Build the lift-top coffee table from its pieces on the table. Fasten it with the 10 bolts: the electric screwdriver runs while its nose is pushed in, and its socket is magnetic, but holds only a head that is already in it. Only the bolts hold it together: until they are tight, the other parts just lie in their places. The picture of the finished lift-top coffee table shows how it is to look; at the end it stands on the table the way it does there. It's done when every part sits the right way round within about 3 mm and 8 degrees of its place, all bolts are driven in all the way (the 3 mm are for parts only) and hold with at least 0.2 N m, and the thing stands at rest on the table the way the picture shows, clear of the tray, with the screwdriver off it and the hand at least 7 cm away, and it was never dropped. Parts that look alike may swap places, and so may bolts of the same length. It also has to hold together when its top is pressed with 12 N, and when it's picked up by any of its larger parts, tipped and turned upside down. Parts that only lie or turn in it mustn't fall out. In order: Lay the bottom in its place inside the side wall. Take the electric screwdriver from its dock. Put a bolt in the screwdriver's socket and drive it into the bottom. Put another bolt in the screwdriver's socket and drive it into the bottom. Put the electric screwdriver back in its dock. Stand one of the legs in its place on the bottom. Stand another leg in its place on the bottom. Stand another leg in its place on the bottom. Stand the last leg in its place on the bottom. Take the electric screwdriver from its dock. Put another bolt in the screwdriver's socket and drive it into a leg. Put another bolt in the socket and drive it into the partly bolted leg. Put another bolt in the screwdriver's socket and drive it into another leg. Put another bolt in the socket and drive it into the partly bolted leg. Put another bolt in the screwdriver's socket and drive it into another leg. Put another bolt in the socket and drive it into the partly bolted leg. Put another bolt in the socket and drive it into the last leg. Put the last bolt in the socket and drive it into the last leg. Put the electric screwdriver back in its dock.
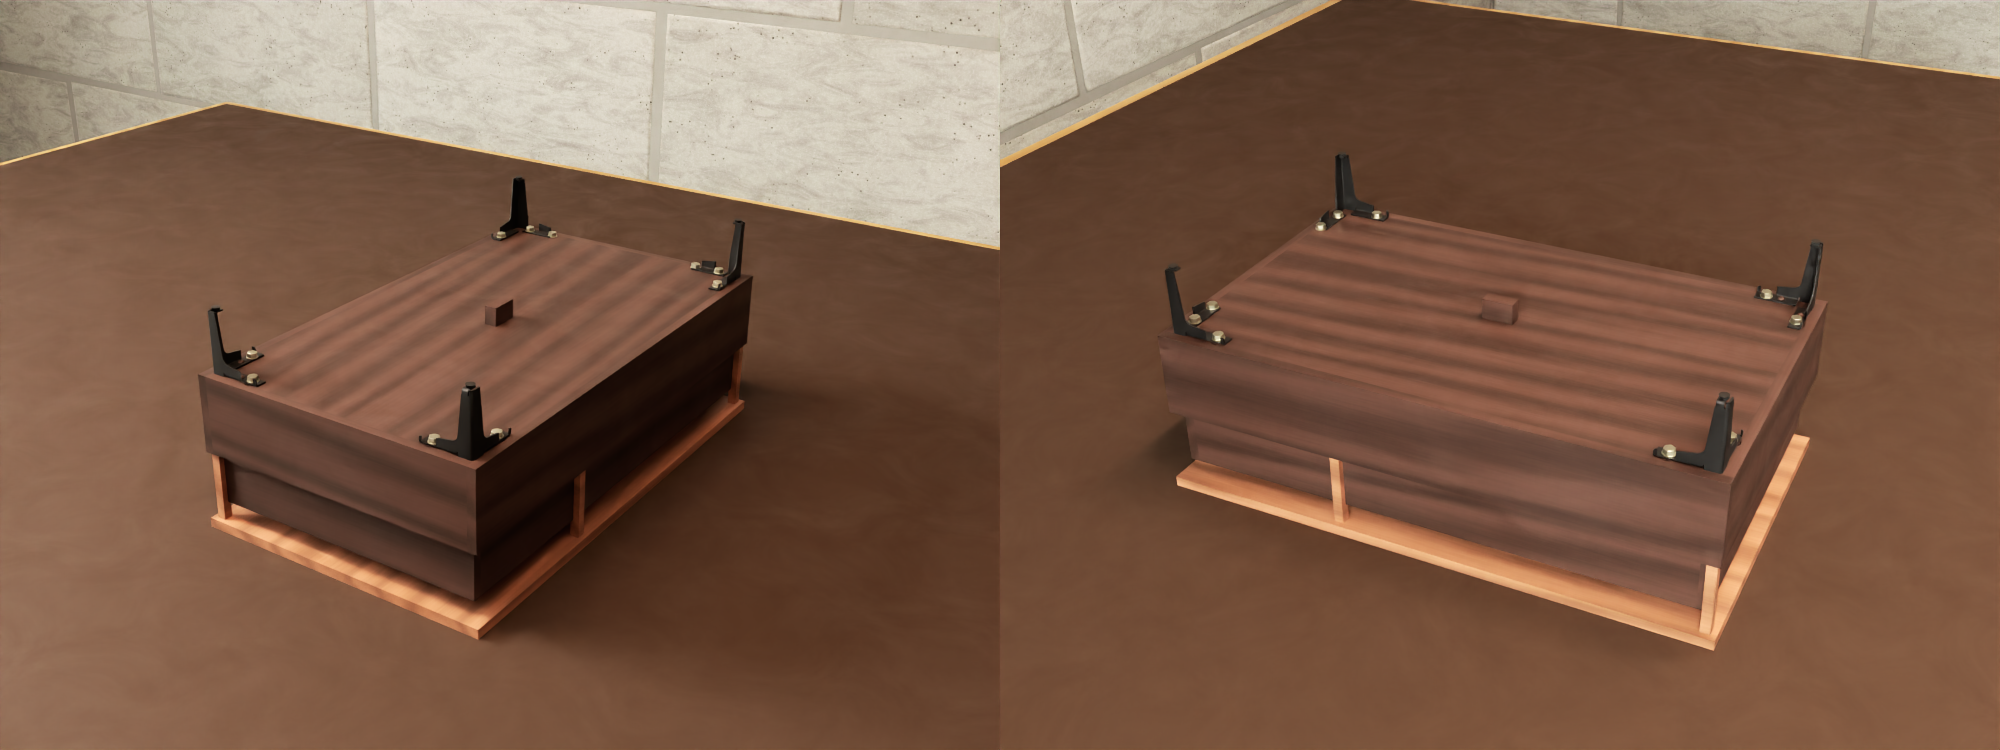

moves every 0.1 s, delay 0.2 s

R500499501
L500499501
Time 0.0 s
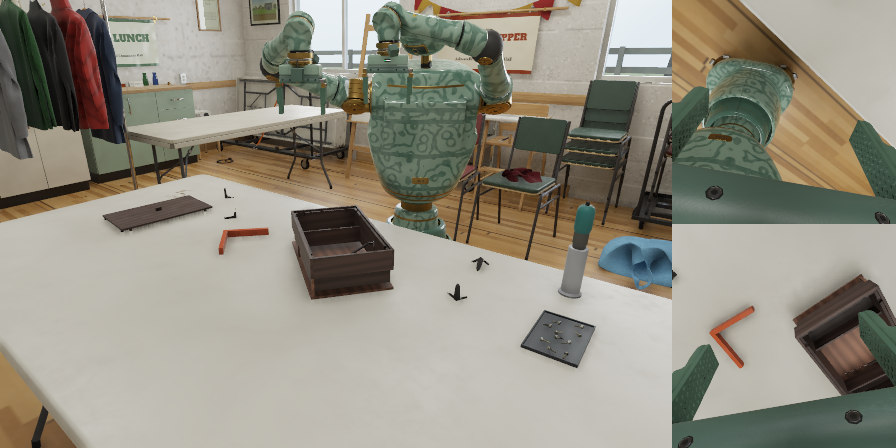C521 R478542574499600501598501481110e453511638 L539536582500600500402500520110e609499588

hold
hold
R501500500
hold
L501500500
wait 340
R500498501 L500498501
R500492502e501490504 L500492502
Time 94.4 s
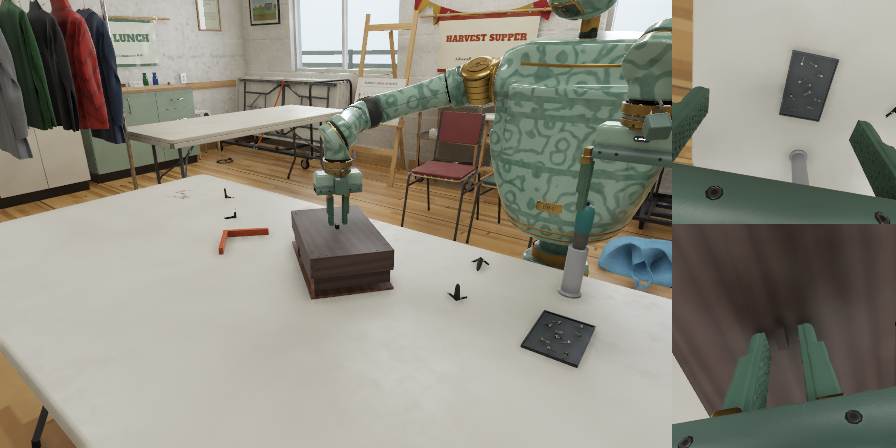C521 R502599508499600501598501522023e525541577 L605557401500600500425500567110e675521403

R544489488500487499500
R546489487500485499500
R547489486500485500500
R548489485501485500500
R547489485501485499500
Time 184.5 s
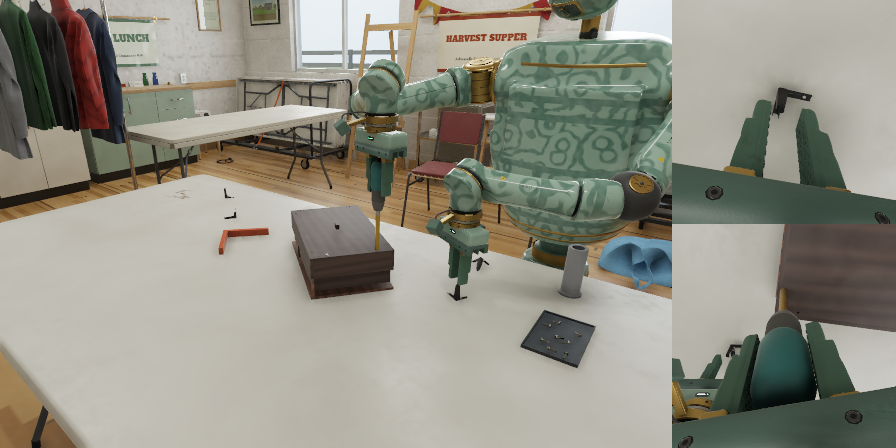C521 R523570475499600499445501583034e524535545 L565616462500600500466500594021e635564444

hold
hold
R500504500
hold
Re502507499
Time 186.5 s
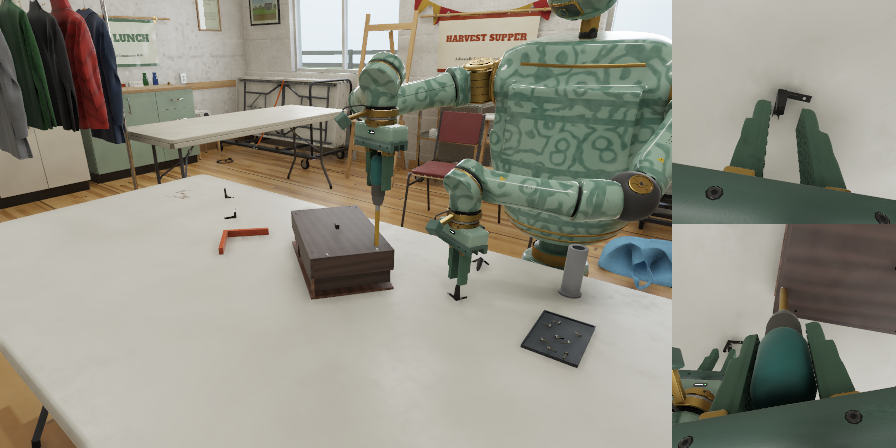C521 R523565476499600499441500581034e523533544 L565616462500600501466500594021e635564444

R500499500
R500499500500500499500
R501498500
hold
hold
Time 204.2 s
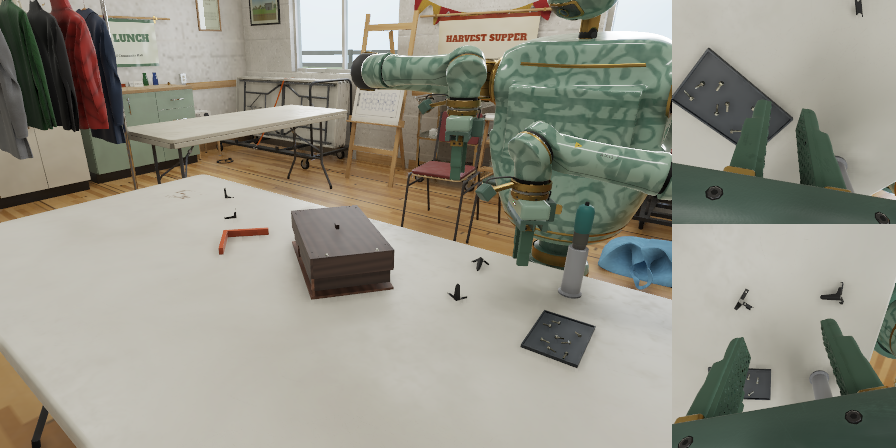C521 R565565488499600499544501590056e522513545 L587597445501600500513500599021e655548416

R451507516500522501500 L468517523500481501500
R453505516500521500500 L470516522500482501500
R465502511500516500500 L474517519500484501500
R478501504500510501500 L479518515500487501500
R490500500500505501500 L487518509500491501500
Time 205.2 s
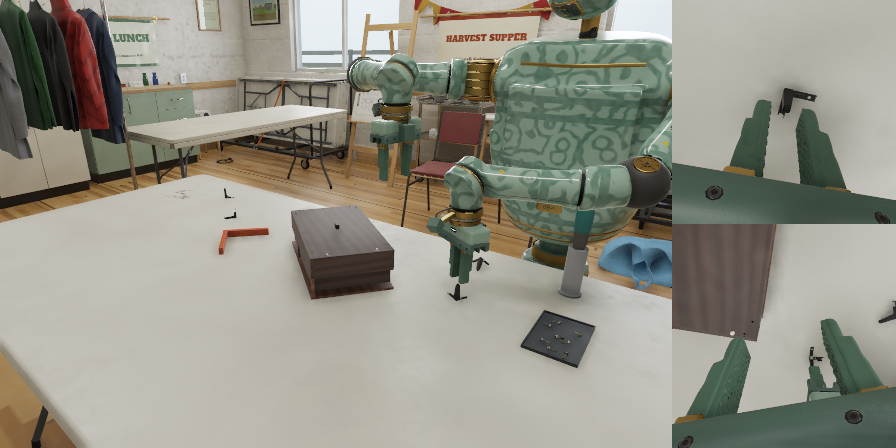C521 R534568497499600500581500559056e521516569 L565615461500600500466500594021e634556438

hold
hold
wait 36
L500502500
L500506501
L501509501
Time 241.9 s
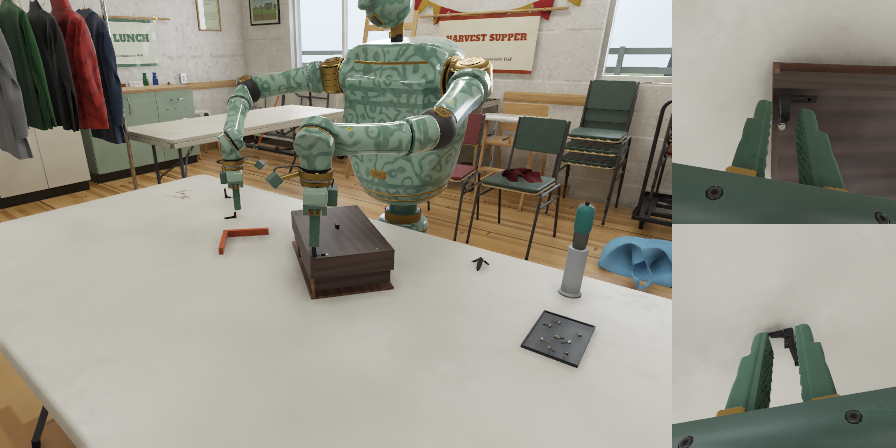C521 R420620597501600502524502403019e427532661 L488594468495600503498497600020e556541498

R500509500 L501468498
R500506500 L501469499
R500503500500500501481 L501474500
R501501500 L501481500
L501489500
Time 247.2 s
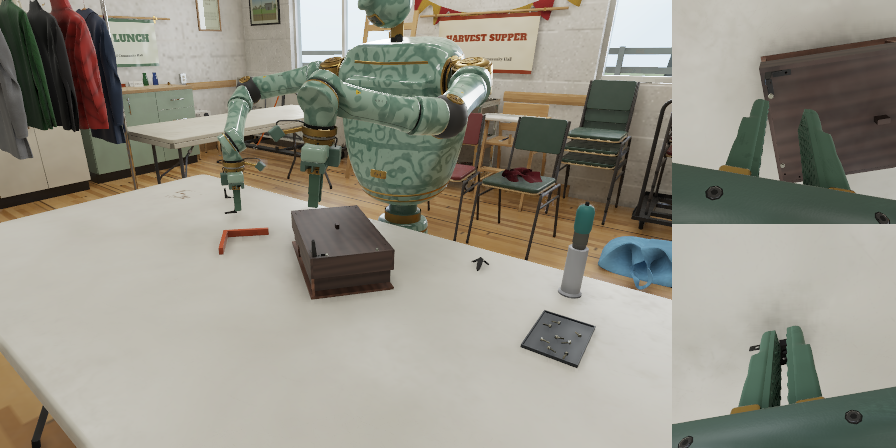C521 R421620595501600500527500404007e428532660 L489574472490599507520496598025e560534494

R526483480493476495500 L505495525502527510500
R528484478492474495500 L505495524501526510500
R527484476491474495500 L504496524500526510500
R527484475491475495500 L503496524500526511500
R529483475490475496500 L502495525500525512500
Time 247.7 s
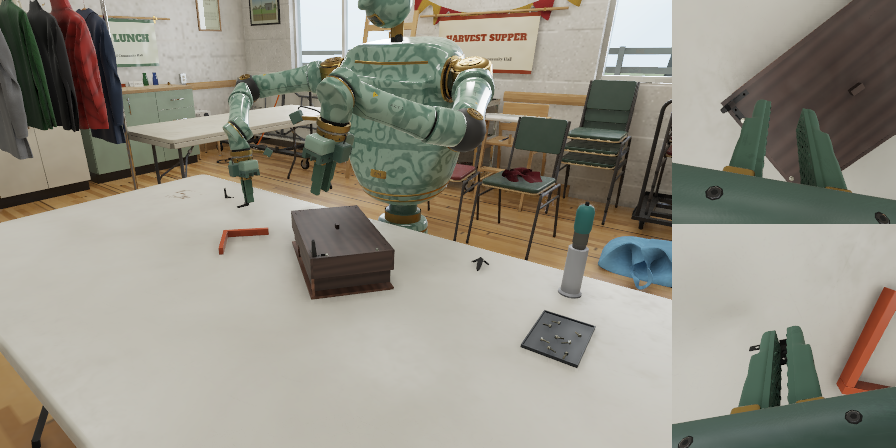C521 R434610584511599490564485425007e427531659 L492571485478596516565502576022e570541492

R529483476489475497500e498499489 L503495524498525512500
R527483476488475497500 L503495524497525513500
R526484476487475498500 L503495524497524513500
R525484476487476499500 L504494524497524514500
R526484477486477499500 L505494525496523514500
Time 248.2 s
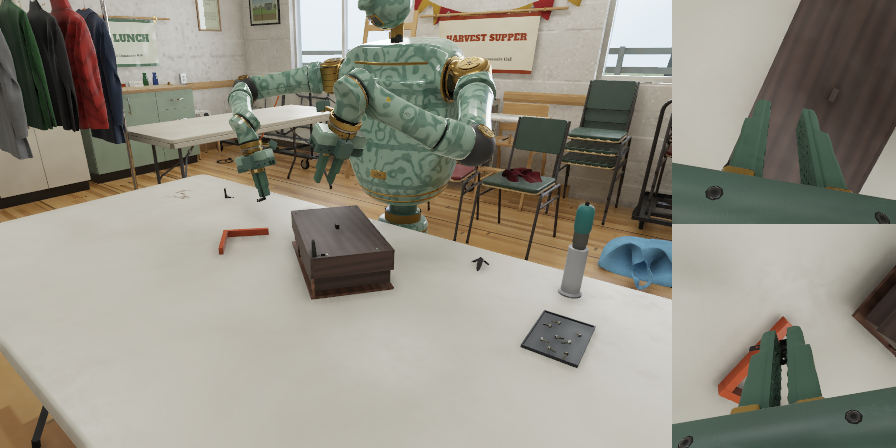C521 R449601570525595479590470468007e426531653 L493569498466590527590523537022e576550493

R527484476485477499500 L506495524496523514500
R527483476485477500500 L505495524495523515500
R528481477484477501500 L504494524494522516500e505521512
R528481477483478502500 L504494524494521516500
R527481477483478502500 L505494524493521516500
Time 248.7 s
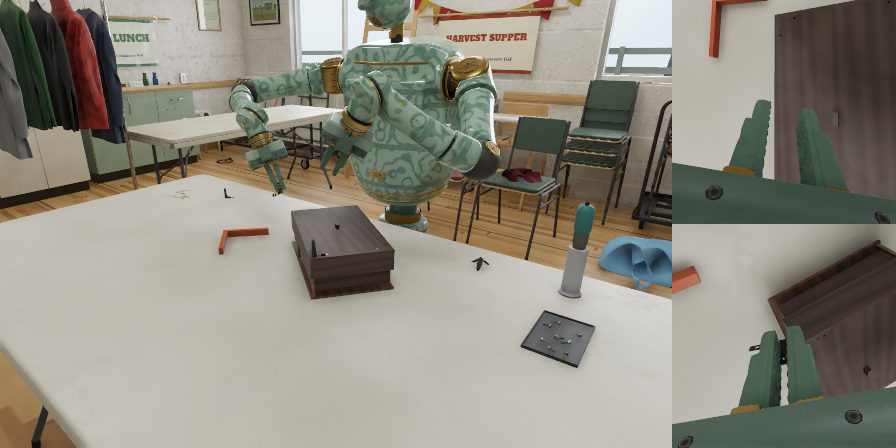C521 R464592556536587468593468518007e426534645 L496566511456582536587549494022e581559496

R527481476483479502500 L504495523493520516500
R528482476482480503500 L502496522494518516500
R528483477482481503500 L498500520495514512500
R526484479482482503500 L495505517496509508500e492516516
R519488484486487502500 L494508512498505504500
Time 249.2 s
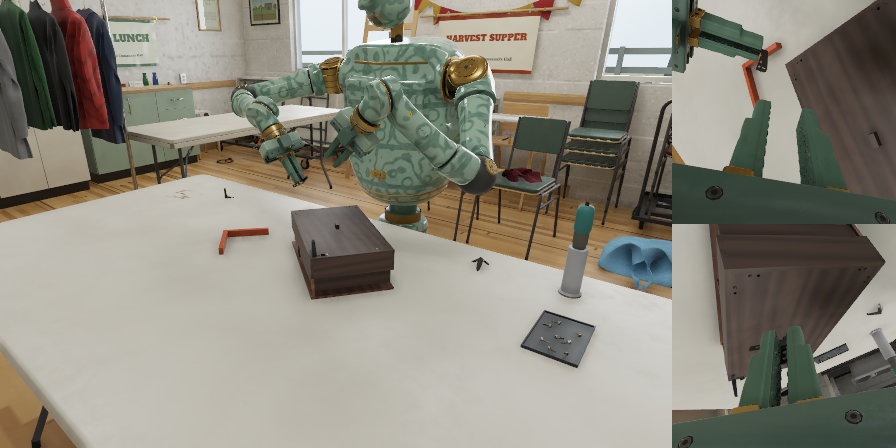C521 R479582543547578458577487562007e427538636 L498564524447572545560569459022e583569504

R512492491491492501500 L494506507
R506495496495496501500 L496503504
hold
hold
hold
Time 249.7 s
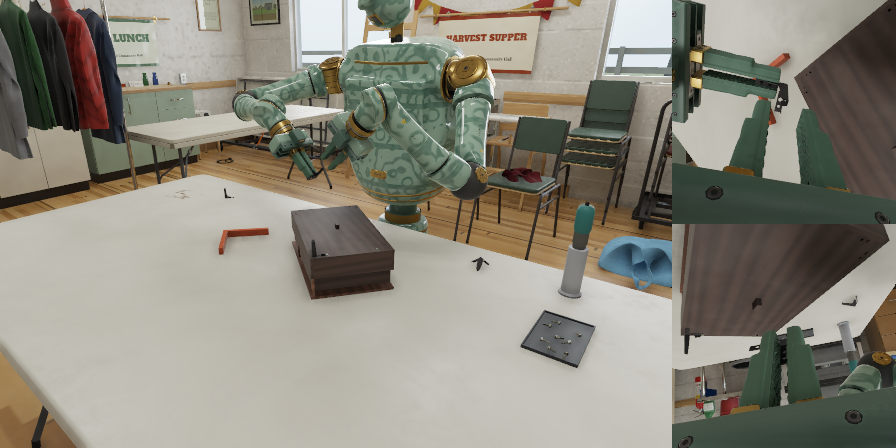C521 R486577537552571453565502576007e429541630 L495567528447571547553571453022e580574509

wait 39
L500500501
L499503502
L496506504
L493508506
L492509507500501501500
L493509506
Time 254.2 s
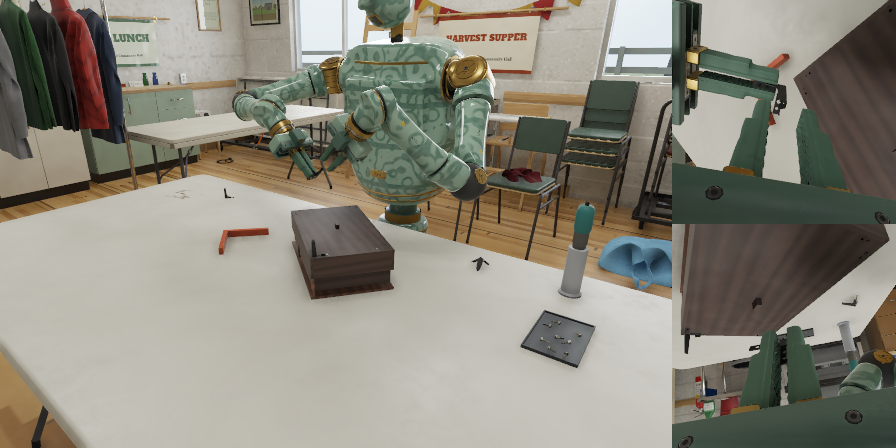C521 R486577537552571453565502576007e429541630 L495568529447571547553571454022e580575510

L494508506
L495506505
L497503503
hold
hold
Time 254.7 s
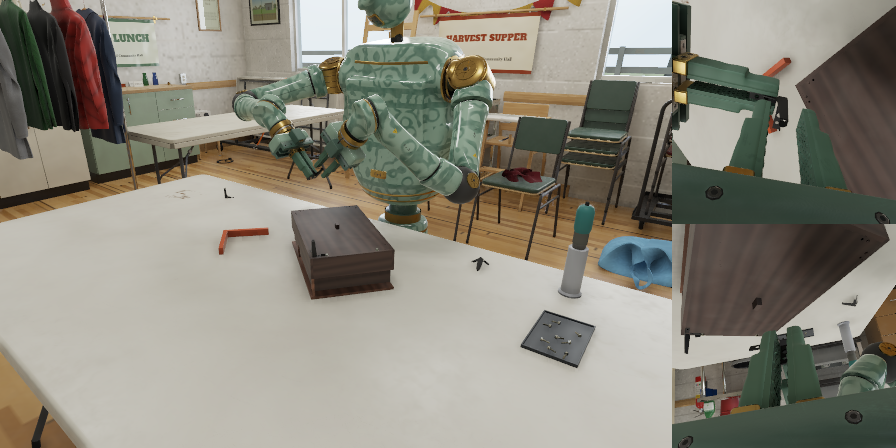C521 R486577537552571453565502576007e429541630 L491573532447570547552571453022e577579514

L500499500500500500478
hold
hold
hold
hold
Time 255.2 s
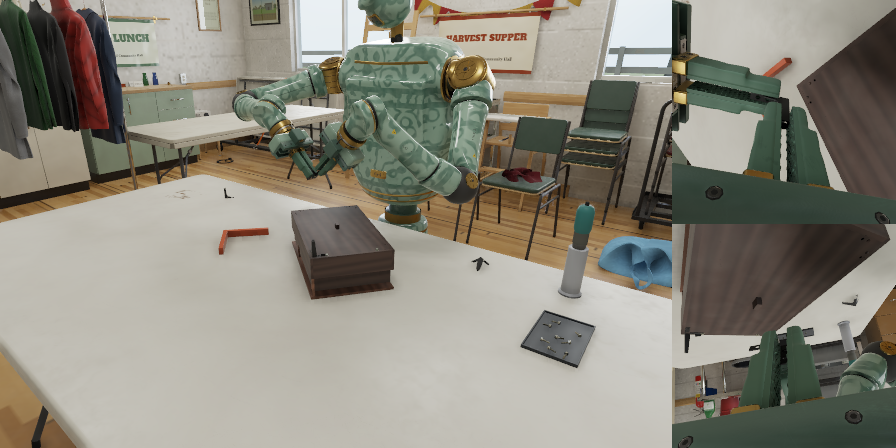C521 R486577537552571453565503576007e429541630 L490573532446570547552571454006e577579515

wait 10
R501500500501500500514
R501500500501500500508
hold
R500499501
R499498502
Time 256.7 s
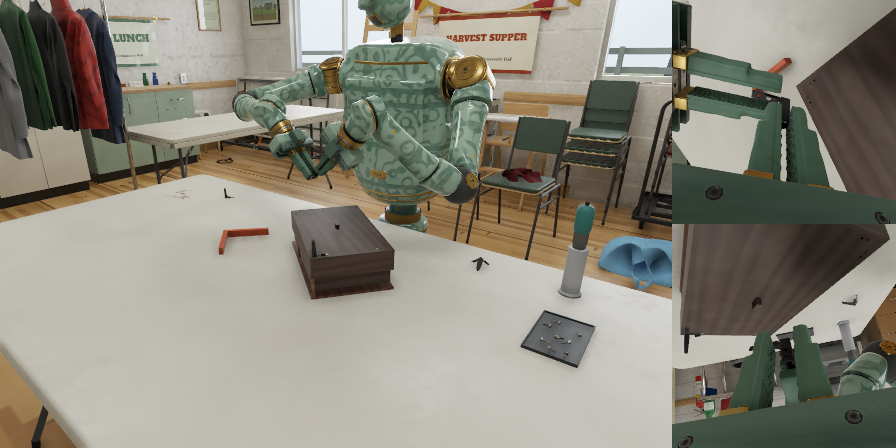C521 R486577537552571453565502576015e429541630 L490573532447570547552571453006e577579515

R498497503
R495493505
R490487508 L502498500500499499500
R484483513 L505498500499498497500
R478480519 L508499502499496494500
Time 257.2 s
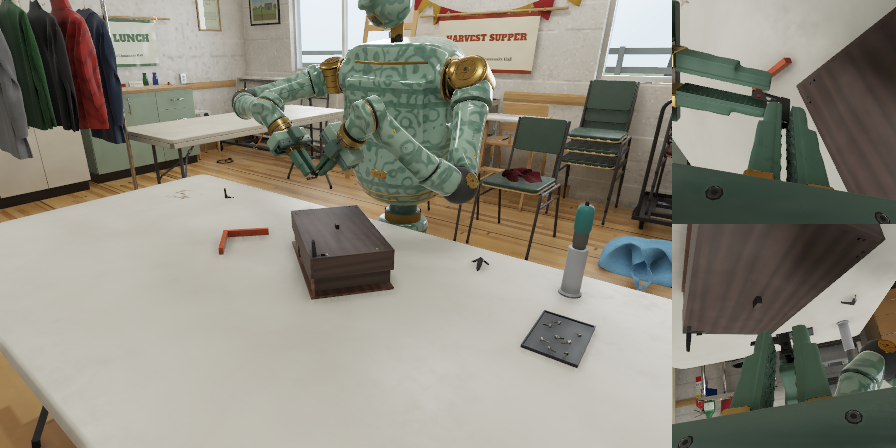C521 R485576538552571453565502576015e429540631 L490573532447570547552571453006e577579515

R473481523 L511502506500493490500
R470488525e496488532 L514507510499488485500e504490488
R469494526500499500500 L516511512498485482500
R469499527 L517513512498484481500
R474501523 L517513512498483481500
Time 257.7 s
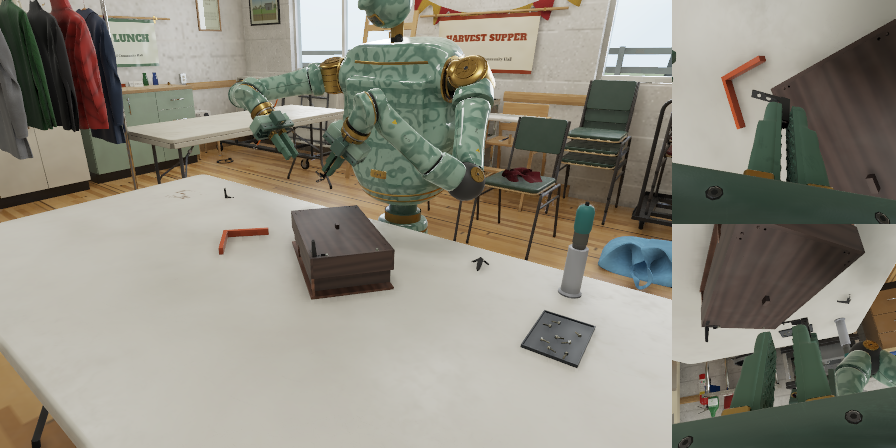C521 R470567550552571453565502576015e426534645 L496575535454581538571559461006e579575510

R483501515 L517513514497482481500
R492501508 L517513514496482482500
L517512513495482483500
L517512513494481483500e481476490
L517511514493480484500
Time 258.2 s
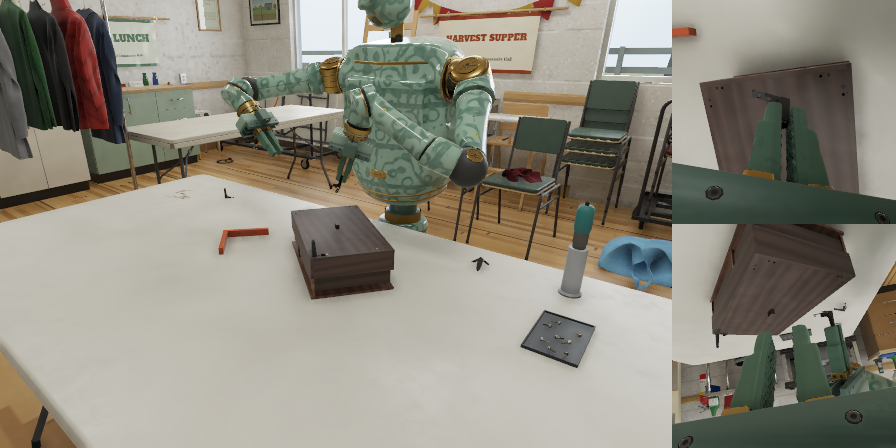C521 R461567559552571453565502576015e427532657 L505582542475595519595528487006e577564501

L515511513492482487500
L513513509493485490500
R500499500 L510515506496489492500
L506515504498494496500
L503512503499498499500
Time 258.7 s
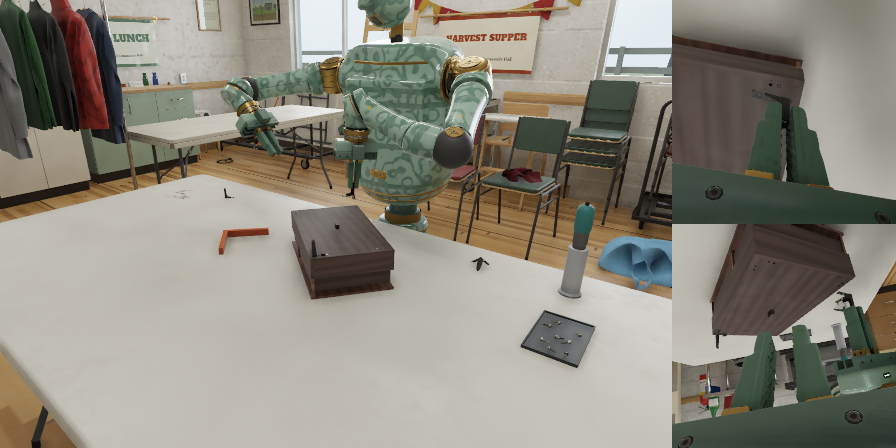C521 R461567559552571454565502576015e427532657 L513590548495600501598504517006e566552498

L501507502
L500503501
hold
hold
L500500500
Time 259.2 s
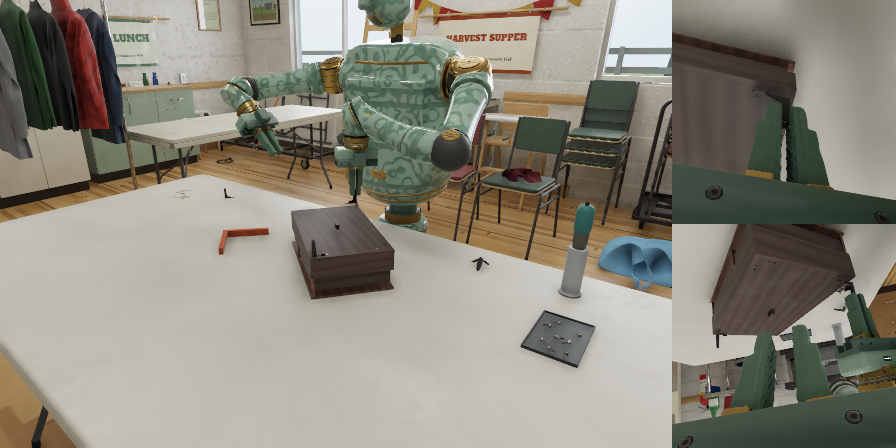C521 R461567559552571454565502576015e427532657 L514594549498600499598502520006e565554499

hold
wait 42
L500500501500498500500
L500502500499496502500e503505502
L500503500499495503500
L501502500
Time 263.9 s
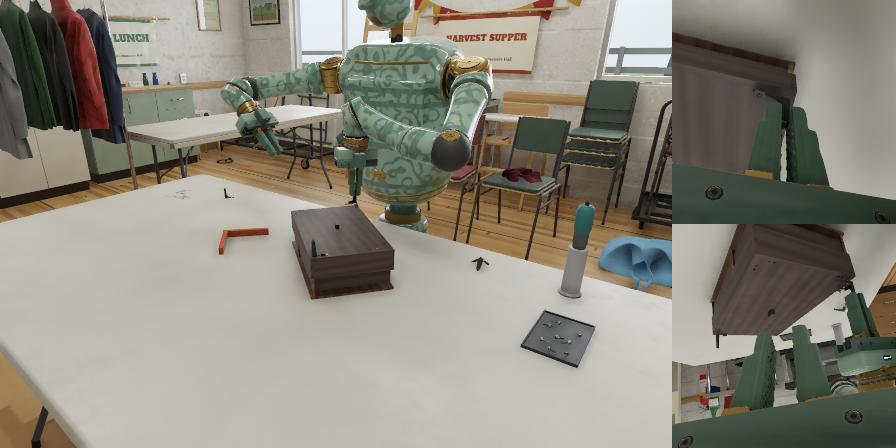C521 R461567559552571454565502576015e427532657 L514595549497600499598503522006e565554499

L501502500
hold
L501501501
L500502501
L500503500
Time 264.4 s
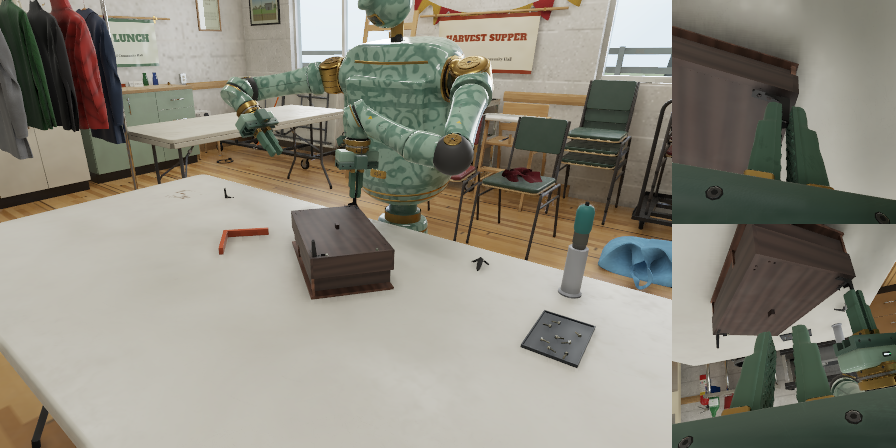C521 R461567559552571454565502576015e427532657 L514596549495600498597505525006e567556500

hold
hold
hold
hold
hold
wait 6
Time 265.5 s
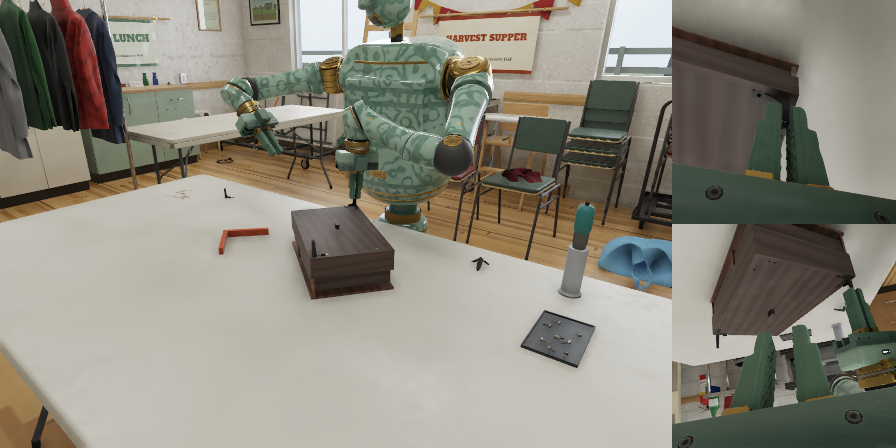C521 R461567559552571454565502576015e427532657 L514597549495600498597505525006e567557500

hold
hold
hold
hold
hold
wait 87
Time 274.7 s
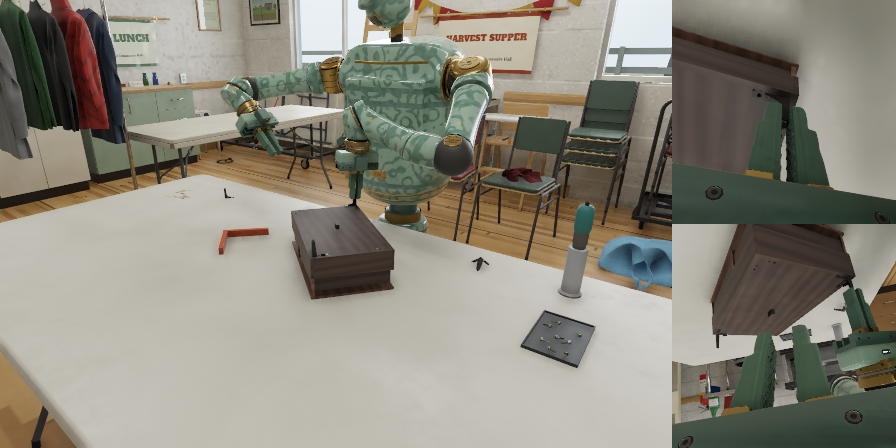C521 R461567559552571454565502576015e427532657 L514597549495600498597505525006e567557500

L500500500500500500515
L500500500500500500514
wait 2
R499501503501501500507 L501499501
R497504507503502501500 L501497500
R493510515505504502500 L501493500
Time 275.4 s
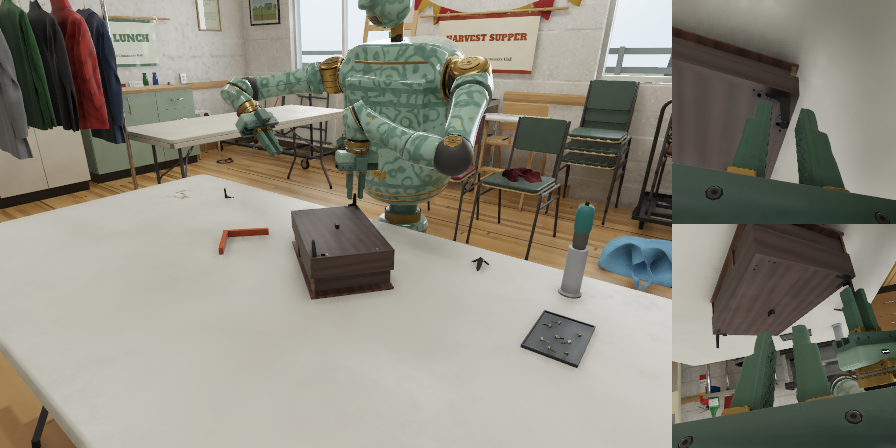C521 R461567559552571454565502576015e427532657 L514597549495600498597505525020e567557500

R488518526509506503500 L501486501
R483523536513509504500 L501480502
R479526539515511505500 L500473500
R477527540516511506500 L500469499e490474493
R476527541515511506500 L500468500
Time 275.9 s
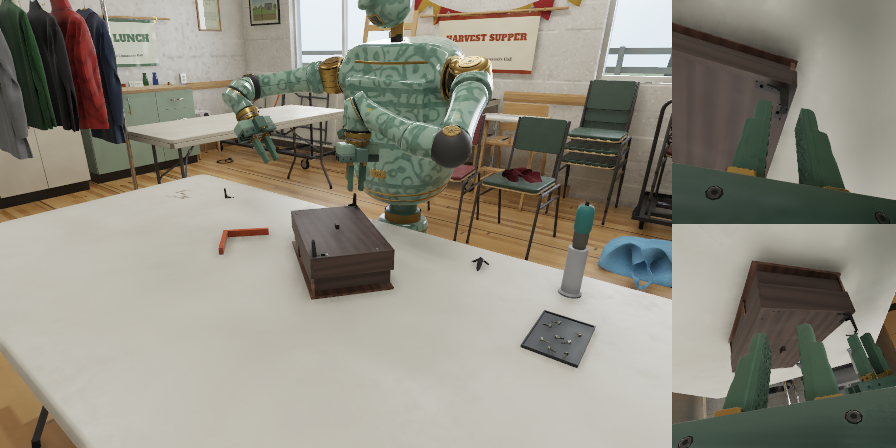C521 R454576572543581460574493567022e428530665 L515590549495600498597505525020e565551498

R476526541514512507500 L500472501
R477526542514513507500 L501480501
R478525542514513508500 L501488500
R477524543514513508500 L501495500
R476523543513513508500
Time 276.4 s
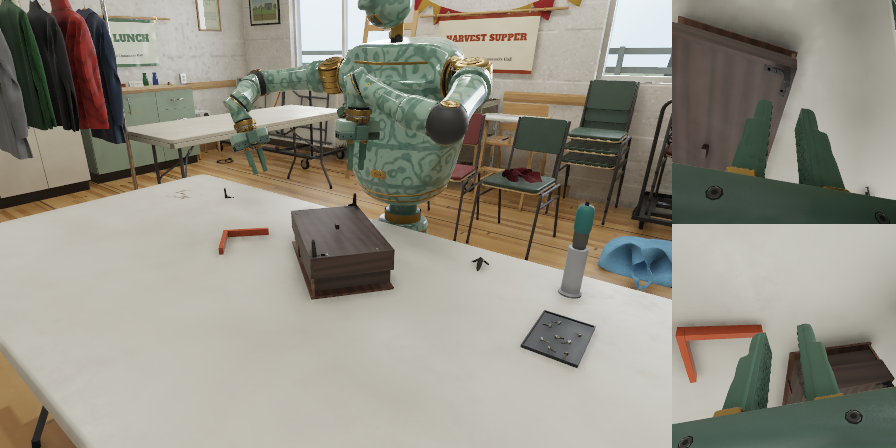C521 R442591595526594476588487545022e433527678 L515576549495600498597505525020e561538495

R477524543512513509500
R479523540511513510500
R480521536510513510500
R482519530508511508500
R486514522506508506500 L500499500
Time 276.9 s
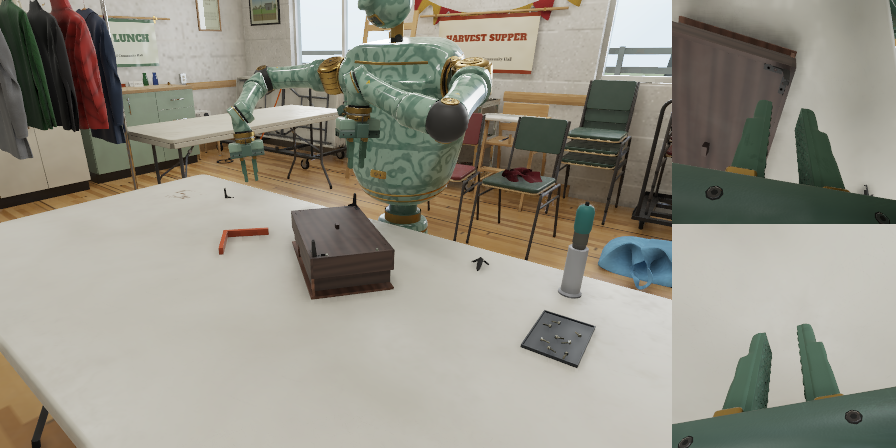C521 R430604617507600494598494519022e438525688 L515575549495600498597505525020e561536494

R492508514504505504500
R497503507
hold
hold
hold
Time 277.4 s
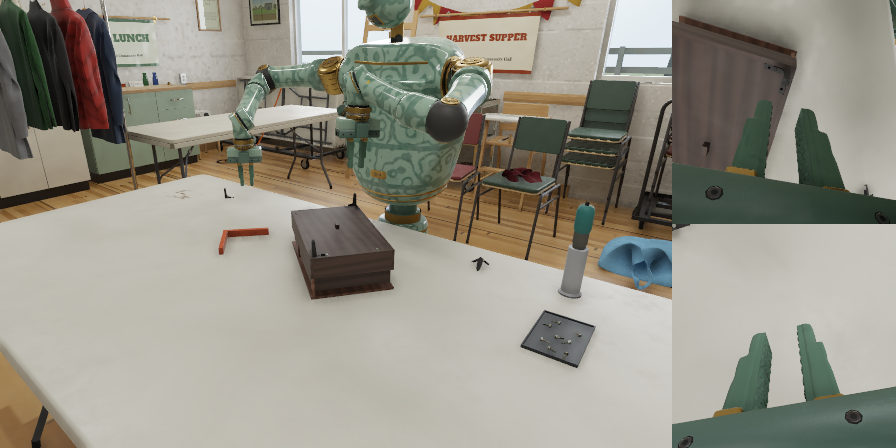C521 R425609626499600502600501508022e440524690 L515575549495600498597505525020e561536494

hold
B500498500
B500491500
B500480500
B500470499
B500462499
B501458499
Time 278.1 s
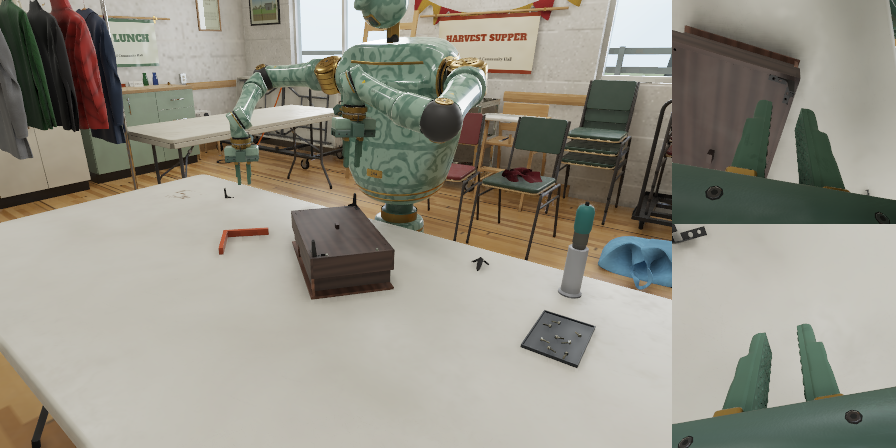C521 R422609629499600502600501509022e437524693 L512575552495600499597505525020e558536497

B501457499
B500460500
B500466500
B500475499
B500487499
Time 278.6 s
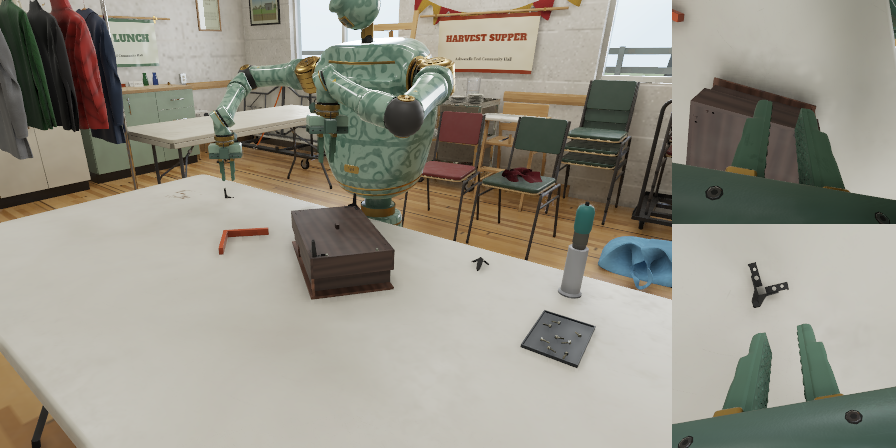C521 R405609644499600502600501508022e421524708 L494575567495600498597505525020e541536512

hold
hold
hold
hold
hold
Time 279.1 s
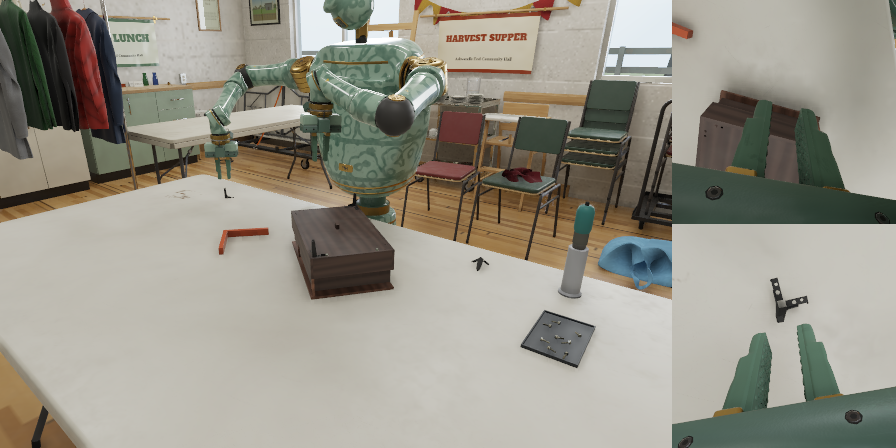C521 R400609648499600502600501508022e416524713 L490575571495600498597505525020e535536516

hold
hold
hold
hold
hold
hold
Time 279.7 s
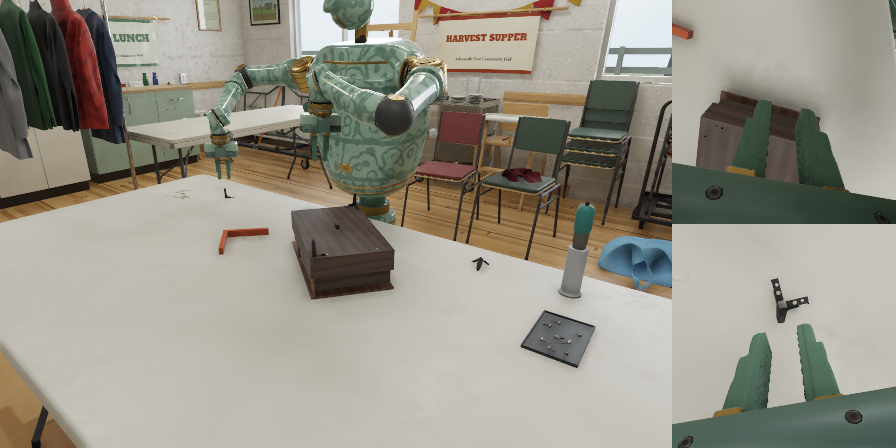C521 R400609649499600502600501508022e416524713 L490575571495600498597505525020e535536516

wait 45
R500504500
R499511500
R499516500
R499519500
R500519501
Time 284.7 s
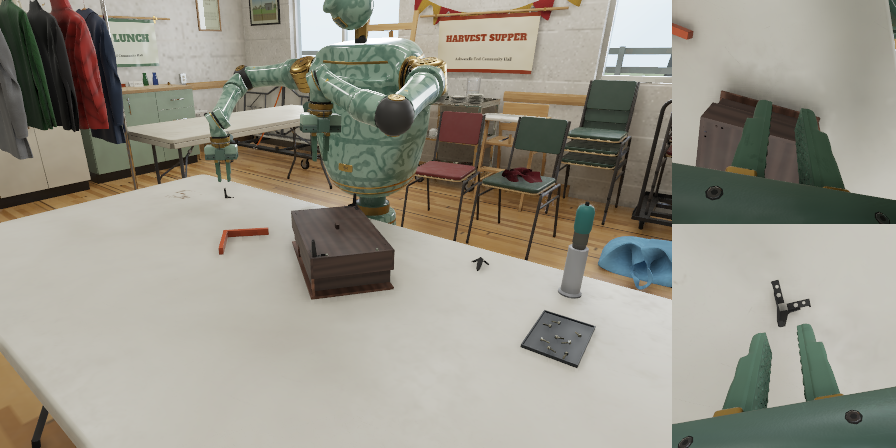C521 R400613648499600502600501508022e415525712 L490575571495600498597505525020e535536516

R500516501
R501511500499499501500
R500507500
R500503501500500500500
hold
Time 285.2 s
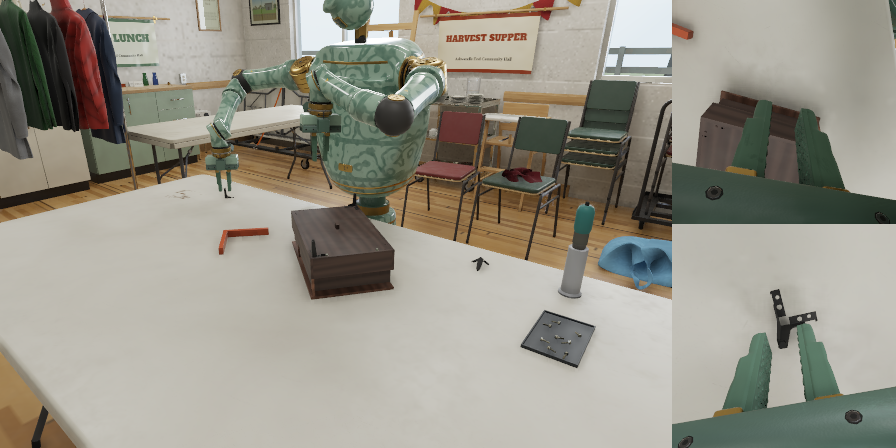C521 R400621648499600501600501509022e414528709 L490575571495600498597505525020e535536516

hold
R501500500500500500478
hold
hold
hold
